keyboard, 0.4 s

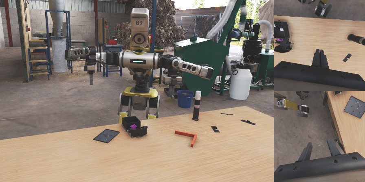R -295 381 1496, 0 100 1, 19 1 -98, 50. L 234 430 1413, 0 100 0, 98 0 21, 2. Base. Camera 643, 1 28 96, 100 -3 0

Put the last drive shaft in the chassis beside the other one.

L> a81 f1 s5 e31 x2
